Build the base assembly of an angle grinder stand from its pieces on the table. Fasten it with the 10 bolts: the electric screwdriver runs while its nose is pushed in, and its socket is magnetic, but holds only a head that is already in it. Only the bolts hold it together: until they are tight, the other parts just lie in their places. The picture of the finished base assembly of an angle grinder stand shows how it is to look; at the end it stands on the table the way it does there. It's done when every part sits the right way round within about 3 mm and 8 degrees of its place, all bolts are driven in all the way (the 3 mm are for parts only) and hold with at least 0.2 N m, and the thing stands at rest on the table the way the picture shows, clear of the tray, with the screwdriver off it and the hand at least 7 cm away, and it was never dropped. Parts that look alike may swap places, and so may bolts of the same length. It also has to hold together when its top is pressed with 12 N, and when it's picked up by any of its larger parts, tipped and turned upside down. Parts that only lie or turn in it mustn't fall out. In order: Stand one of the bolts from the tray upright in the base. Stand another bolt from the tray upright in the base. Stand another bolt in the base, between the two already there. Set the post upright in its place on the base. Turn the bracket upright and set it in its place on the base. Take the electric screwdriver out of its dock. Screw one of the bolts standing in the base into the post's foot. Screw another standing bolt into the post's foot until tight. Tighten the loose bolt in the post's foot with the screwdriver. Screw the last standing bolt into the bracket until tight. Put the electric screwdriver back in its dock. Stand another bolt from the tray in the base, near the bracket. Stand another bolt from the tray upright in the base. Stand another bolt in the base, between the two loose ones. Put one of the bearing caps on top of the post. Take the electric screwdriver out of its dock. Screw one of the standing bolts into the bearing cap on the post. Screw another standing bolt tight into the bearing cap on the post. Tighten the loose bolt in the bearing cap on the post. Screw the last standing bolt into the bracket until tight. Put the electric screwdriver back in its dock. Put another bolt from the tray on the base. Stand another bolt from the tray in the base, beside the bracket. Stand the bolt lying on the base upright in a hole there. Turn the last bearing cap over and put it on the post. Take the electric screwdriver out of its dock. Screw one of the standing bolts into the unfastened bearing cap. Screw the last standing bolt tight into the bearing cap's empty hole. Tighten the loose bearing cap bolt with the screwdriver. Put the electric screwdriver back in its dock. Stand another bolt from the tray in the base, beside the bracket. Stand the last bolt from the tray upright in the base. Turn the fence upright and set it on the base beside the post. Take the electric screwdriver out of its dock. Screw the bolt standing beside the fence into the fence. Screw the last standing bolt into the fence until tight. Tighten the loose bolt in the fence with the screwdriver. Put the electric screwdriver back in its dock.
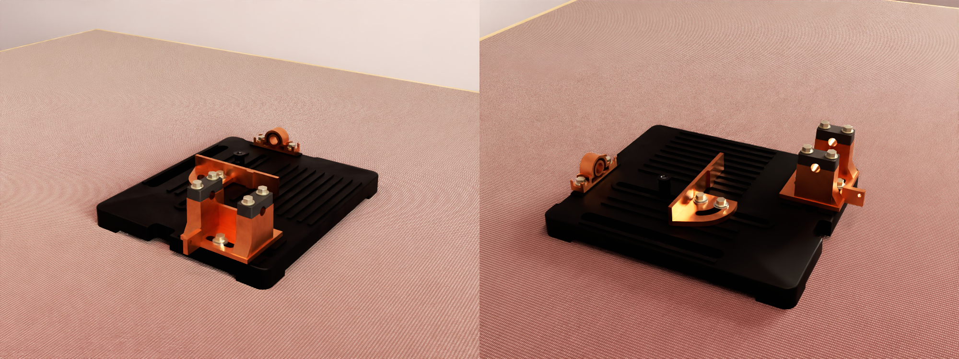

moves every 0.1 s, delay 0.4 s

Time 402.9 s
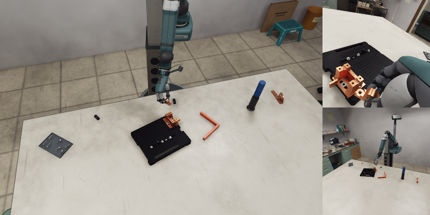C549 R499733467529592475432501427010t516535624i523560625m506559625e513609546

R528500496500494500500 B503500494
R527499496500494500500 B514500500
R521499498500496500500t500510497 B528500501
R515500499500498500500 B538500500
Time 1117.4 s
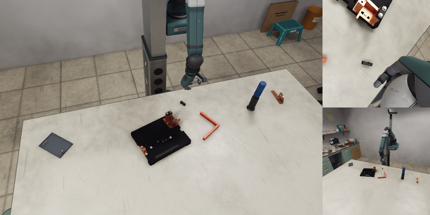C549 R546723483555574539423563489030t515516624i515578626m507543574e533592518

R499505500492485497500
R499505500492485497500
R498505500492485498500
R498505500492485498500
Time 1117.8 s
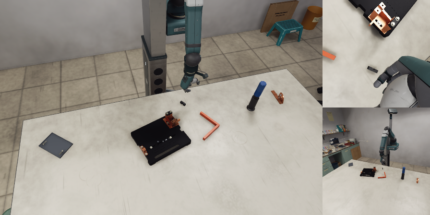C549 R545725483551575542430565470030t515516624i515578626m507543574e532591519

R498505500492485499500
R499505501492484499500
R499505501492484500500
R499505501492484500500
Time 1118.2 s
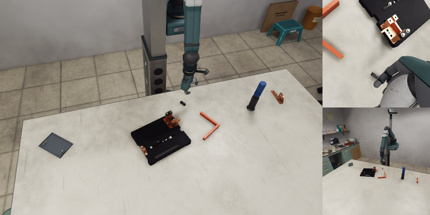C549 R544727483544578544441562448030t515516624i515578626m507543574e532590520

R498505501491485501500
R499505501491485501500
R499504501491484502500
R499505501492484502500
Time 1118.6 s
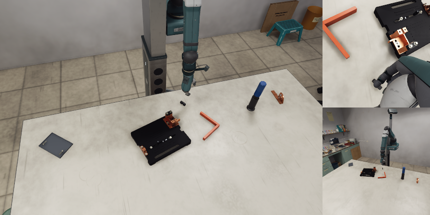C549 R543730484534583544456555429030t515516624i515578626m507543574e532590520

R499505501492484502500
R499505501492484503500
R499505501491485503500
R499505501491485504500
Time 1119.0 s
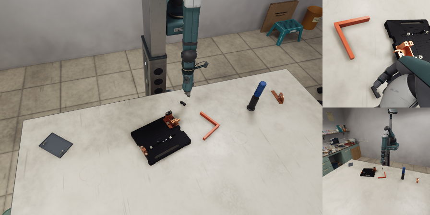C549 R542732484523589539472545415030t515516624i515578626m507543574e532590520

R499505501491485504500
R499505501491484505500
R499505501491485505500
R499505502492485505500
